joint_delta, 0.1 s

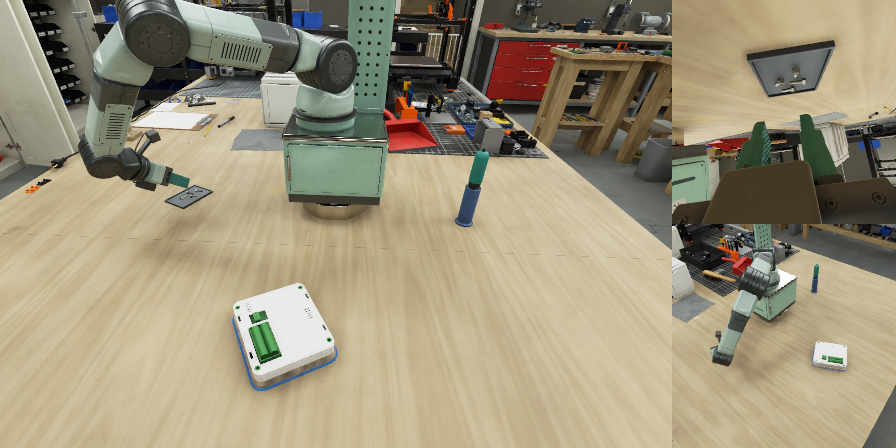R joints 48 70 -28 90 -8 63 -39, 38 -436 75, -72 32 -62, -40 -92 -1, 32. Camera 887 24 534, -82 -2 -57, -4 100 2

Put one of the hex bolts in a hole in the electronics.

R530551498438504527503500
